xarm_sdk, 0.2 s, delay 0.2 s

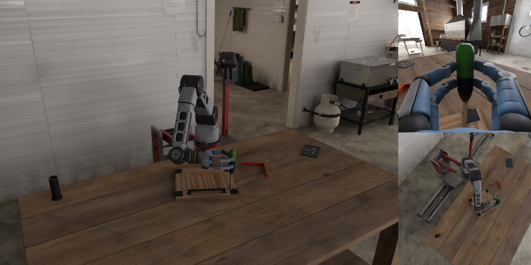R 901 -223 169, 64 77 -1, 77 -64 2, 24, tips 18 -19 146, 18 21 146, -18 21 146, -18 -20 145. Base. Camera 2023 -1037 881, -80 46 -38, 50 87 0
arm.set_servo_cartesian([900.5, -223.2, 169.0, 122.6, -88.7, 107.4])
arm.set_gripper_position(165)
arm.move_thumb(18.3, -19.1, 145.7)
arm.move_index(18.4, 21.4, 146.4)
arm.move_middle(-18.4, 20.8, 146.3)
arm.move_ring(-18.4, -19.7, 145.0)
base.move(0.0, 0.0, 0.0)

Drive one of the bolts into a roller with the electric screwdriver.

arm.set_servo_cartesian([901.0, -223.3, 166.0, 129.3, -88.6, 100.6])
arm.set_gripper_position(65)
arm.move_thumb(18.1, 10.2, 131.1)
arm.move_index(18.4, -22.4, 119.0)
arm.move_middle(-18.4, -21.7, 120.6)
arm.move_ring(-18.4, 19.8, 121.6)
base.move(0.0, -0.2, 0.0)
